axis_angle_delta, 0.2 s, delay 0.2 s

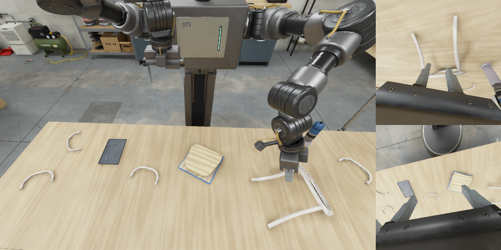R 364 -130 359, 0 0 -100, 0 100 0, 110. L 624 304 174, 20 30 -93, -91 41 -6, 37. Base. Camera 910 -15 713, -67 -5 -74, -5 100 -2

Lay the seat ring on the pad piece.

right position: 0.0 0.0 0.0
left position: 7.3 4.6 -5.1; rotation: 0.04 -0.51 0.86 19.0
base: 0.0 0.0 0.0
